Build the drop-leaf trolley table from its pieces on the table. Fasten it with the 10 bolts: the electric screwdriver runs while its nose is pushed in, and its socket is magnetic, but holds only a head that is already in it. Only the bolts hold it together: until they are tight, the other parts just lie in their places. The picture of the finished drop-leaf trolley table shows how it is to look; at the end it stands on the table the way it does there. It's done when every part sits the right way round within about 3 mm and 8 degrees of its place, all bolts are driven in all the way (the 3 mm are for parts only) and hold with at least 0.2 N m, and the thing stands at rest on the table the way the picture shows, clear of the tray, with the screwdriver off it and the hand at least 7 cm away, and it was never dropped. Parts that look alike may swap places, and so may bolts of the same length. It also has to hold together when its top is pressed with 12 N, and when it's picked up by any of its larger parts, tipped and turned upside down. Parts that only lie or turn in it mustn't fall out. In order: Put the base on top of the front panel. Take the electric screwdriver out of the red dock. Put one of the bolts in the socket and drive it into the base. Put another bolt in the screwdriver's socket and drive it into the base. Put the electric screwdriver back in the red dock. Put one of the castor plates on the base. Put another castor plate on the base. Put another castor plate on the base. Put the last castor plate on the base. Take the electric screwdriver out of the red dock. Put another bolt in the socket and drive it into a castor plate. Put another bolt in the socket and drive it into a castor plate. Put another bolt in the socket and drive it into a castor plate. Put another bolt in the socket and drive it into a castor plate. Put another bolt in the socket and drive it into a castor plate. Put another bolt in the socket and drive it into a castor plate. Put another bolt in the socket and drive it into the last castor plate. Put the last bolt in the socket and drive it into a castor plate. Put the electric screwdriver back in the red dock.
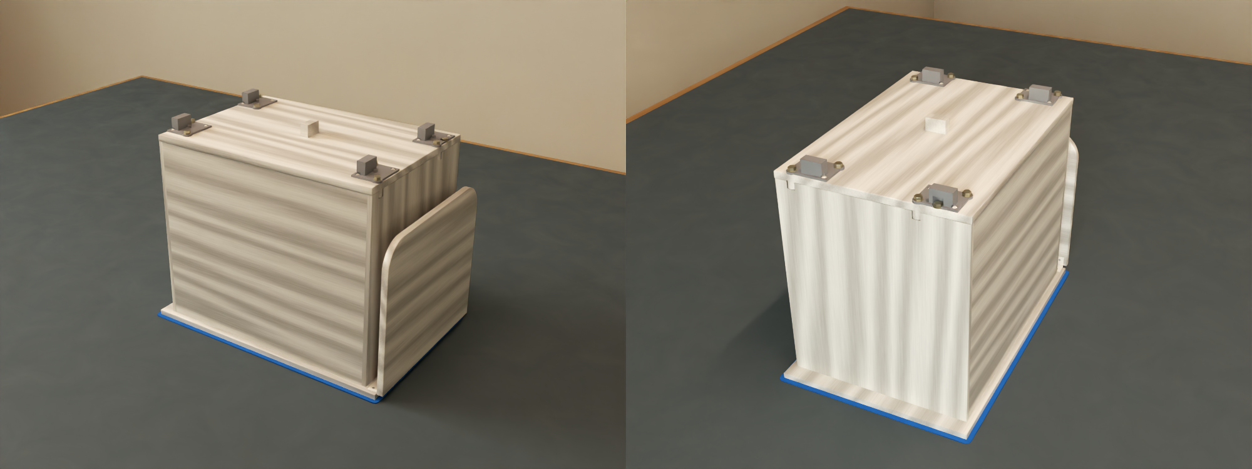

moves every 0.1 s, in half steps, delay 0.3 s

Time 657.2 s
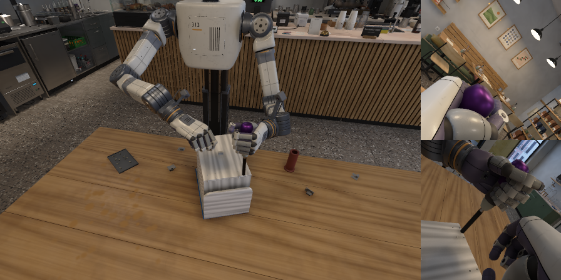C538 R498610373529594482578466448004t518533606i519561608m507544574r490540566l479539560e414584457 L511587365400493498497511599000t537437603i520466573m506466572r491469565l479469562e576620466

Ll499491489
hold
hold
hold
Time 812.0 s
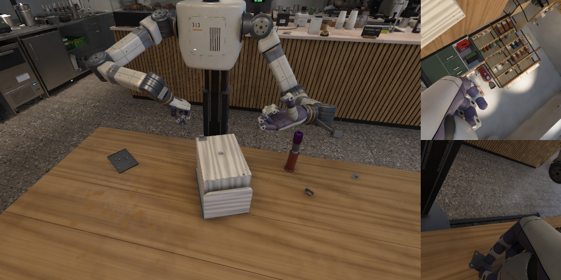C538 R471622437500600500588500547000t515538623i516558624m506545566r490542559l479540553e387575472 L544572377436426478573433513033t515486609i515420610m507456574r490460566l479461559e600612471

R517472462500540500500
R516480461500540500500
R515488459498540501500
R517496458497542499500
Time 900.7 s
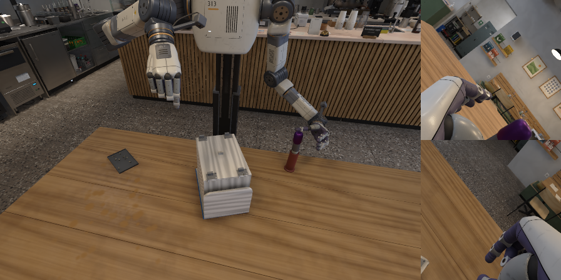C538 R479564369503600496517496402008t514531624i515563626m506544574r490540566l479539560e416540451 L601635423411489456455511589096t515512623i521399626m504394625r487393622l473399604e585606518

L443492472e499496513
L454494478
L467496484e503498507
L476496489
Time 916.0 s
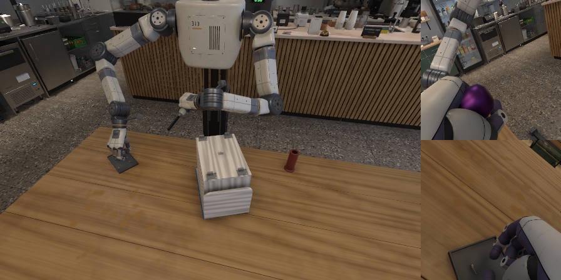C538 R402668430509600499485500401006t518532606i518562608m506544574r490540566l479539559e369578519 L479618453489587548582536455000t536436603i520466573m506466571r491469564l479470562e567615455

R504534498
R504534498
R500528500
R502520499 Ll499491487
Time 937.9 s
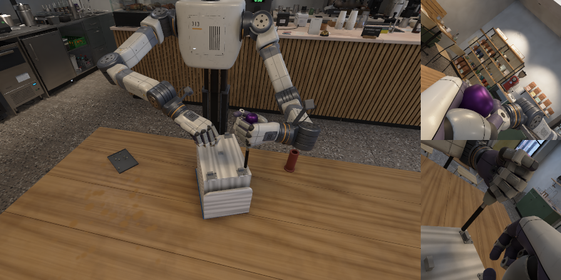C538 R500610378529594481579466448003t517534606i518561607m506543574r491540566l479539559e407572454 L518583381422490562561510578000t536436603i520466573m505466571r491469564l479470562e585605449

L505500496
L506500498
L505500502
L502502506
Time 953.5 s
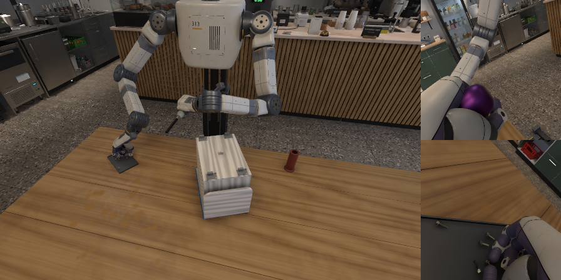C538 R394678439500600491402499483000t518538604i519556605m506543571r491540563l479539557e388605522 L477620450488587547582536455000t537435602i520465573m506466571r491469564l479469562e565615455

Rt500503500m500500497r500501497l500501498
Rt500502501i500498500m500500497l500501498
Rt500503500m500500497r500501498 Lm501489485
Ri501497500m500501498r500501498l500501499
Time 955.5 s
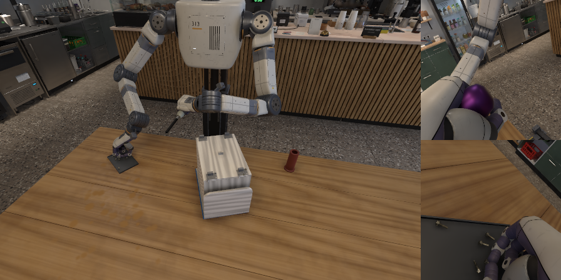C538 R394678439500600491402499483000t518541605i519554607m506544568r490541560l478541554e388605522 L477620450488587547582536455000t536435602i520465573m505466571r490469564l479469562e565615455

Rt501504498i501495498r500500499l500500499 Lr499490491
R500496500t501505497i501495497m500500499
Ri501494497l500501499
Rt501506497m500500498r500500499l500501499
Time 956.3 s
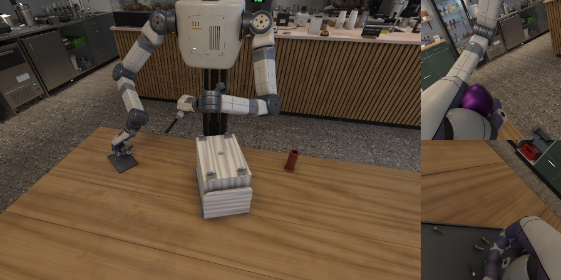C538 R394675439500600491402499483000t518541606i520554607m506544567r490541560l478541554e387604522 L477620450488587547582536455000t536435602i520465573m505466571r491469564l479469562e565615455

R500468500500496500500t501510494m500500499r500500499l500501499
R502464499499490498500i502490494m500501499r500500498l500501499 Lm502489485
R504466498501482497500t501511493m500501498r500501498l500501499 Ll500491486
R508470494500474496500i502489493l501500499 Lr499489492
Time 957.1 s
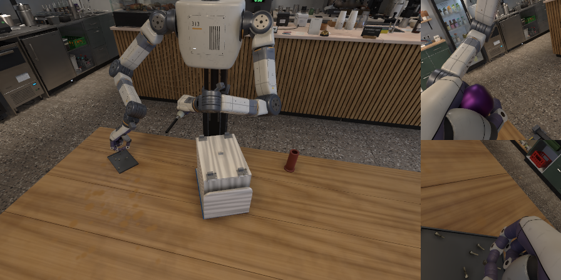C538 R395666439503600491405501469000t518541606i520553607m507545564r490543557l478542552e382598524 L477620450488587547582536455000t536435602i520465573m506466571r491469564l479470561e565615455

R530480479498468494500
R532480478499468494500
R534480479499470492500
R534480477499470492500 Lt498491494
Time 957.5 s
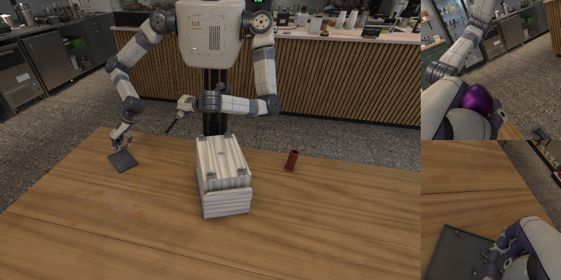C538 R401661435510599492414505449000t518541606i519553608m507545563r490543556l478542551e378594524 L477620450488587547582536455000t536435602i520465573m506466571r491469564l479470561e565615455

R534480479499468494500
R534480477499468494500
R533480480499468494500 Lr499490491
R530480479497468493500
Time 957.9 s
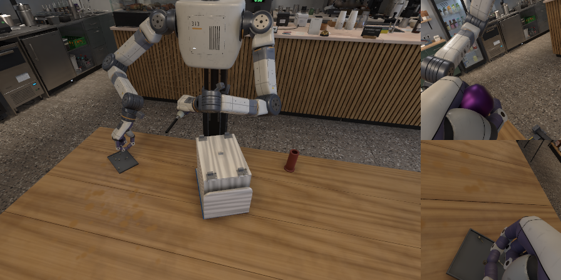C538 R408657431516599495427508432000t518541606i519553608m507545563r490543556l478542551e377592522 L477620450488587547582535455000t537435602i520465573m506466571r491469564l479470561e565615455

R529480481497468493500 Lm501489485
R527478482499470494500
R527478482499470494500
R526478480499468494500e490482481
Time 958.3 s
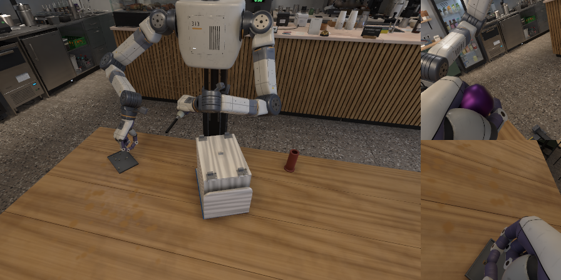C538 R414653427521598498445510417000t518541606i519553608m507545563r490543556l478542551e376590520 L477620450488587547582535455000t537435602i520465573m506466571r491469564l479470561e565615455

R525478483499468494500
R525478483499468494500
R527478482499470492500
R529478481499470492500 Lt497491495
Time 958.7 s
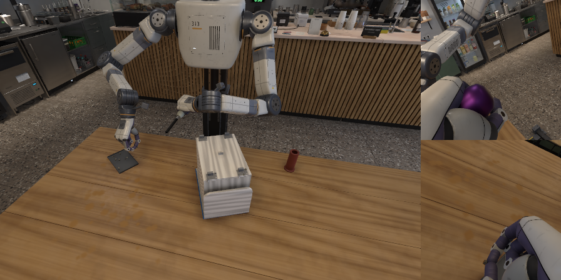C538 R420649423525597503465512407000t518541606i519553608m507545563r490543556l478542551e374587516 L477620450488587547582535455000t537435602i520465573m505466571r491469564l479470561e565615455

R526478480499468494500
R526478480499468494500
R527478482499468494500
R528480484499468492500 Ll500491488
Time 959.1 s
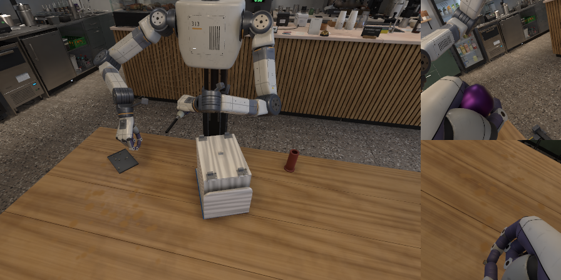C538 R426645420528596508486512402000t518541606i519553608m507545563r490543556l478542551e374585511 L477620450488587547582535455000t537435602i520465573m505466571r491469564l479470561e565615455

R527478482499468494500
R527478482499468494500
R529478481499470494500
R529478481499470494500
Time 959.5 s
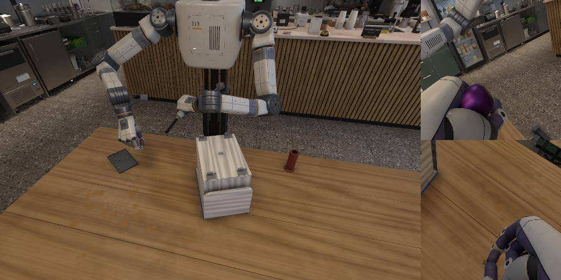C538 R431640416530594514509512401000t518541606i519553608m507545563r490543556l478542551e374584505 L477620450488587547582535455000t537435603i520465573m505466571r491469564l479470562e565615455

R528476479499468494500
R530476479499468492500 Lt497490494
R532478478499468492500
R532478478498470494500
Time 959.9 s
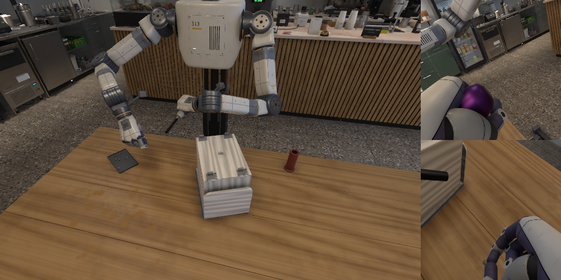C538 R437636413530593520531511405000t518541606i519553608m507545563r490543556l478542551e377585498 L477620450488587547582535455000t537435603i520465573m505466571r491469564l479470562e565615455

R531476476498470494500
R532476478499470494500 Lt497490493r499489492
R532476478499468494500 Lm502489485
R532476478499468494500
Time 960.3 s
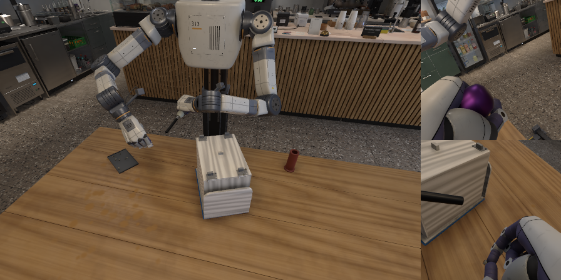C538 R443631408529592526551508414000t518541606i519553608m507545563r490543556l478542551e381586489 L477620450488587547582535455000t537435603i520465573m505466571r491469564l479470562e565615455

R531478480499468494500
R530480483499468494500
R526480485499470494500
R522482486500472496500
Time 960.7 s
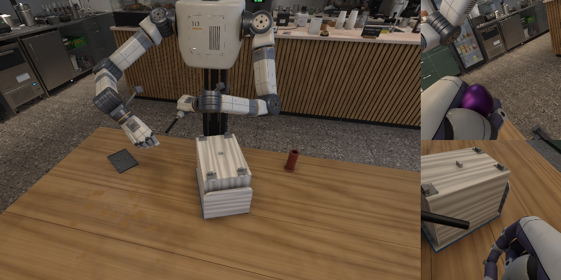C538 R449626404527591532569505428000t518541606i519553608m507545563r490543556l478542551e388586479 L477620450488587547582535455000t537435602i520465573m506466571r491469564l479469562e565615455

R518484490498474496500
R515486494498478496500e520486470
R513490501498484496500
R512490508499490498500
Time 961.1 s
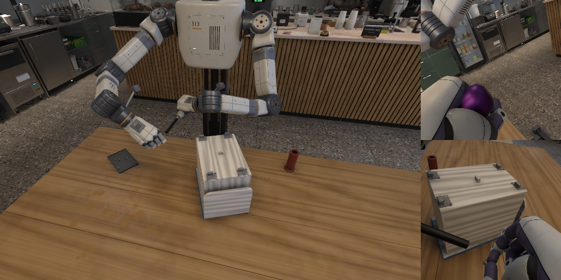C538 R454623401523590537583502444000t518541606i519553608m507545563r490543556l478542551e394584471 L477620450488587547582535455000t537435602i520465573m506466571r491468564l479469562e565615455

R512494519 Lr498490491
R512492523502498499500 Lm501489485
R508496518
R504496509
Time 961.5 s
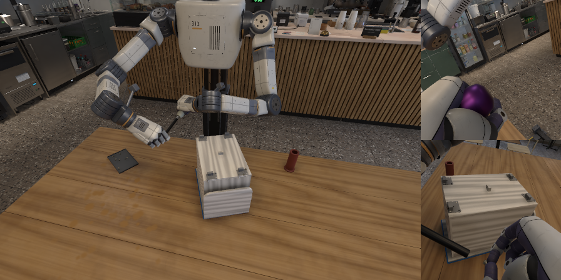C538 R457620402521590538588500452000t518541606i519553608m507545563r490543556l478542551e395583469 L477620450488587547582535455000t537435602i520465573m506466571r491469564l479469562e565615455

hold
R500498500
hold
hold
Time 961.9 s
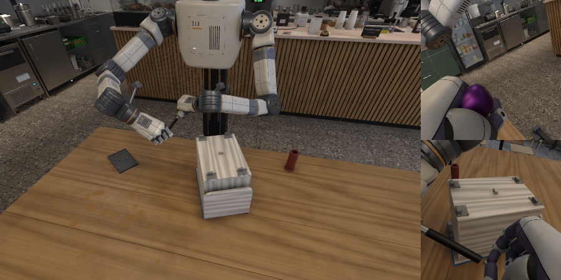C538 R458620405521590539588500453000t518541606i519553608m507545563r490543556l478542551e394584470 L477620450488587547582536455000t537435602i520465573m505466571r491469564l479470562e565615455

Rt503512492
hold
Ri502490493 Lt497491494r499490492
R501500502
R502498504
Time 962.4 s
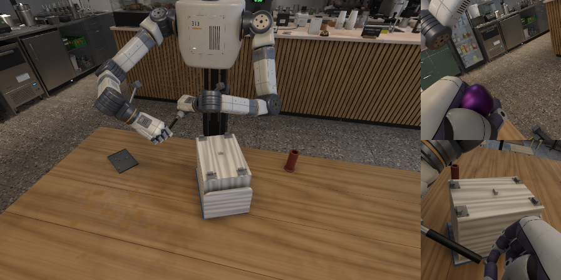C538 R458620405521590539588500453000t518541606i519553608m507545563r490543556l478542551e394584470 L477620450488587547582535455000t537435602i520465573m505466571r491469564l479470562e565615455

R502498506
R502498506
R502498504
R502498504
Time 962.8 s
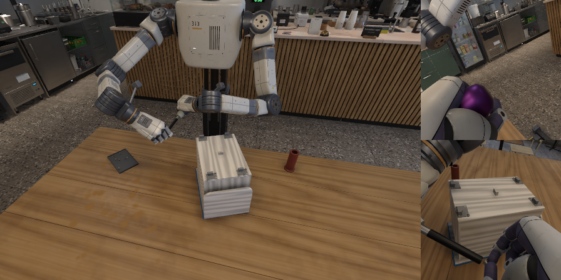C538 R458619405521590539588500453000t518541606i519553608m507545563r490543556l478542551e394584470 L477620450488587547582536455000t536435602i520465573m505466571r491469564l479469562e565615455

hold
R503502503
hold
hold
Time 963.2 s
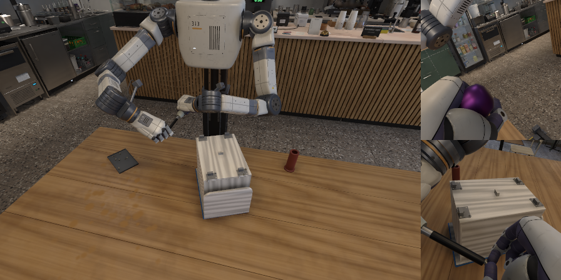C538 R459619406521590539588500453000t518541606i519553608m507545563r490543556l478542551e394584471 L477620450488587547582536455000t536435602i520465573m505466571r491469564l479469562e565615455

R499498503 Lm502489485
R496494502 Lr499490491
R496492502
R500494500 Lt497491495
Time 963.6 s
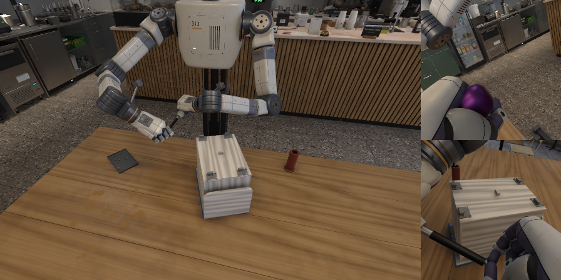C538 R459619406521590539588500453000t518541606i519554608m507545563r490543556l478542551e394584471 L477620450488587547582536455000t536435602i520465573m505466571r491469564l479469562e565615455

R504498498t502512492
R506504499
hold
R498502505
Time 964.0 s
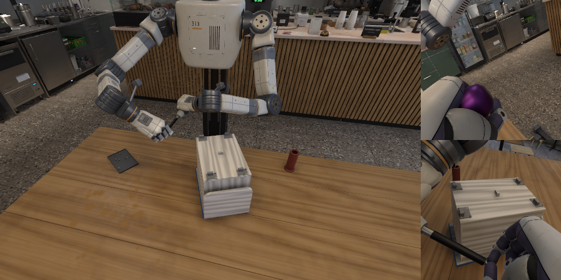C538 R459618406521590539588500453000t518541606i519553607m507545563r490543556l478542551e394584471 L477620450488588546582535455000t537435602i520465573m506466571r491469564l479470562e565615455

hold
R499498503
R503496503
R505498507 Lm501489485
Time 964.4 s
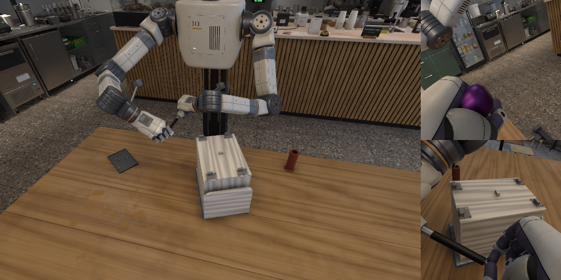C538 R459619406521590539588500453000t518541606i519553607m507545563r490543556l478542551e394584471 L477620451488588547582535455000t537435603i520465573m506466571r491469564l479469562e566615455

R507498512 Lr499489492
R508500514
R505500513
Ri502490494 Lt497491494
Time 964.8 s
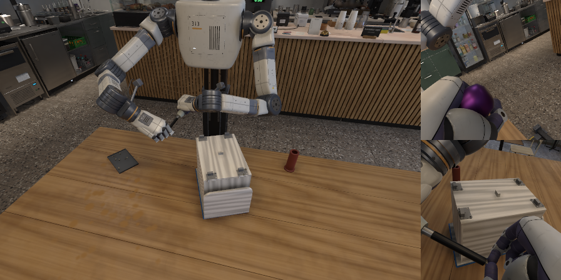C538 R459619407521590539588500453000t517541606i519554607m507545563r490543556l478542551e393584471 L477620451487588546582535455000t537435603i520465573m505466571r491469564l479469562e566615455

R503502507
R504500505
R502502504
R499504498
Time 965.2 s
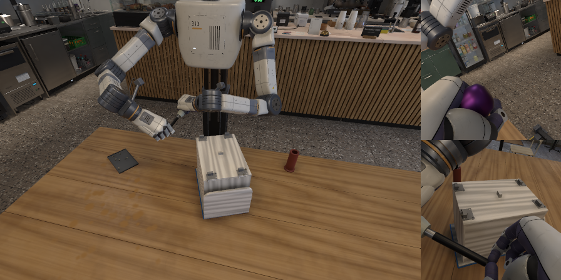C538 R460618408521590539588500452000t518541606i520554607m507545563r490543556l478542551e393584472 L477620451487588546582536455000t537435602i520465573m505466571r491468564l479469562e566615455

R498504494 Lt498491494r499490491
R498502494
R498502496
hold
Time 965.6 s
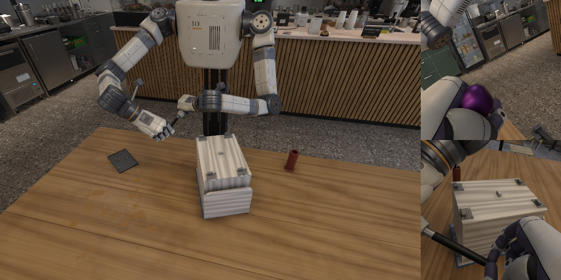C538 R459619407521590539588500453000t518541606i520554607m507545563r490543556l478542551e394584471 L477620451487588546582535455000t537435602i520465573m505466571r491469564l479469562e566615455

Ll499491487
Lt497491494
Rt503512492
hold
Ll500491487
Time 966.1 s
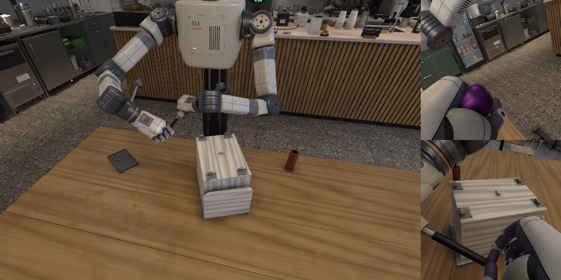C538 R459619407521590539588500453000t518541606i520554607m507545563r490543556l478542551e394584471 L477620450488587547582535455000t537435602i520465573m505466571r491469564l478470562e565615455

Rt501507496i500494497
Rt500501500i500499500
Rt500498500i500502500
Rt500496500i500504500
Ri500503500
Ri500502500m500499504r500499502l501498502 Lt497491495
Rt500495500i499504500m500499506r500497504l501498503
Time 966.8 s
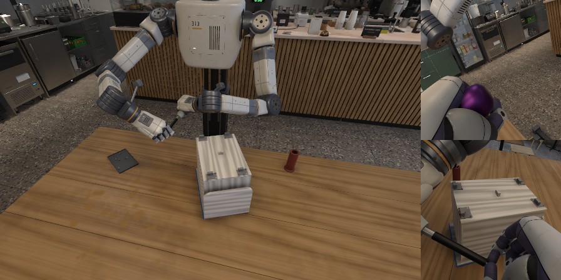C538 R459619407521590539588500453000t518541606i520554608m507545563r490543556l478542551e394584471 L477620450488587547582536455000t537435602i520465573m505466571r491469564l479470562e565615455

Rm500500506r500498506l501498505 Lr498490492
Rm500500506r500499504
Rm500500505 Li501492480
R499500498m500499504r500500502l500500502
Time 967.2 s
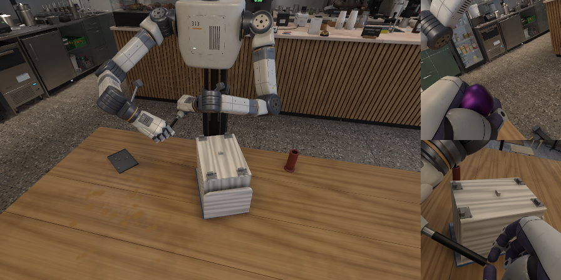C538 R459619407521590539588500453001t518536606i519559608m507544567r490541559l479540553e394584471 L477620450488587547582536455000t537435602i520465573m505466571r491469564l479470562e565615455

Rm500500502
R495498493m500500501r500500502l500500502 L503496507
R489494485r500500502l500500502 L509492520
R488490477498500501500r500500502 L515488526503498501500
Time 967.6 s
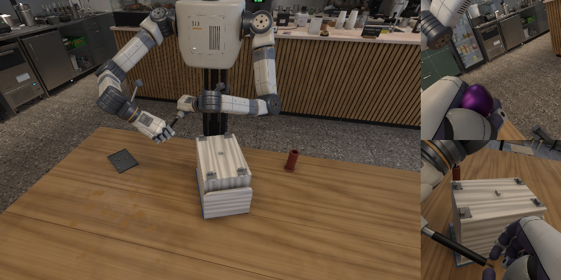C538 R459619406521590539588500453004t518533606i518561608m507543573r490541563l479539557e394584471 L477620450488587547582536455000t536435602i519465572m505466571r491469564l478470562e565615455

R491486473494502501500 L518486516507496501500
R494486470488504498500 L519480498513492501500i502492481
R498486464484504498500 L520472481520486500500r499490491
R503484457480506498500 L524464466527482502500
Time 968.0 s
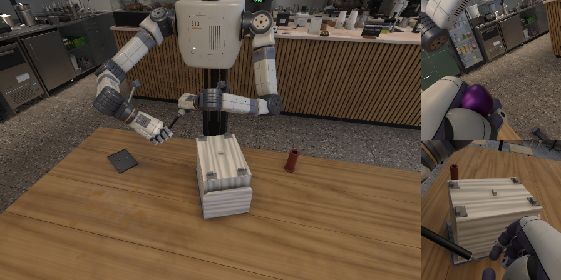C538 R457618403521590538588499453004t518533606i518561608m507544574r490541565l479539559e395583469 L479618454487587548582536457000t536435602i519465572m505466571r491469564l478470562e568616457

R514482451475508498500 L527458451530480500500m502489485
R527480447472508497500 L529452440533478501500
R543480447471508497500e515500485 L528448429533478501500
R554484449471508497500 L530448422533478501500
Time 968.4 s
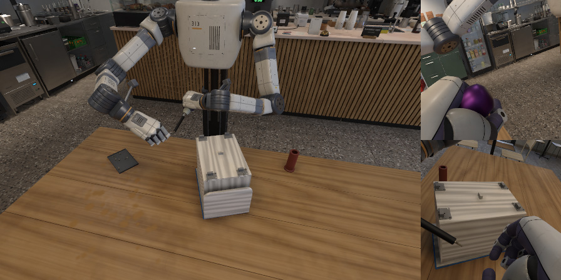C538 R457615395524593527586493450004t518533606i518561608m507544574r490541566l479539559e396582467 L483612450481578560586543471000t536435602i519465573m505466571r491469564l478470562e572615458

R567488452472508497500 L532446417531478502500t497491493r499489492
R575490457474508496500 L531448415530478500500
R580492464477508497500 L531450415532478499500l501491487
R576494470480506498500 L529452420533478501500
